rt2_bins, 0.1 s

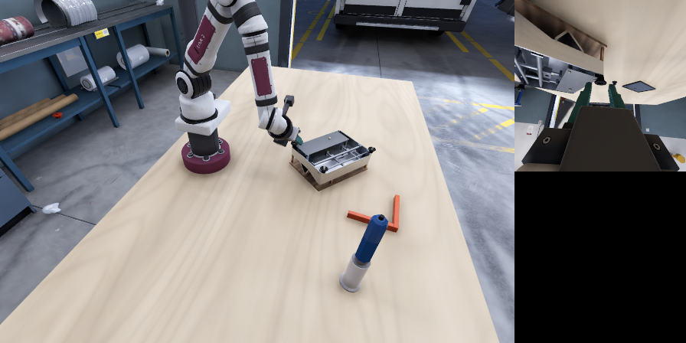R 302 66 102, 17 70 -69, -97 24 1, 31. Camera 400 -648 591, -23 71 -66, 95 30 0

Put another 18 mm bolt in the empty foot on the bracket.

0 128 130 133 126 127 130 174
